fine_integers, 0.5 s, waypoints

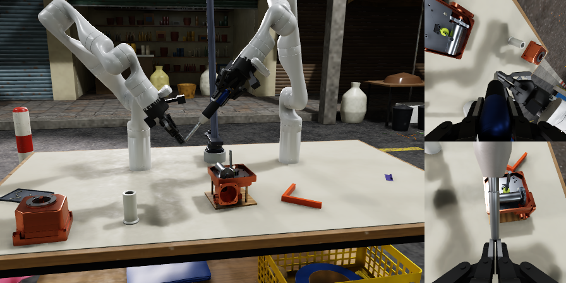R 399 -187 213, -1 57 -82, 100 -1 -2, 2. L 398 -48 343, 2 -62 -78, 51 -67 54, 32. Camera 1592 -265 513, -96 15 -25, 16 99 0
39868,-18677,21265,-18816,-18544,-5779,164,39827,-4789,34332,23897,6630,-2111,3198

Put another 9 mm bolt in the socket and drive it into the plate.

39868,-18434,21773,-20076,-19518,-4116,0,39738,-4946,34433,24414,903,-74,45
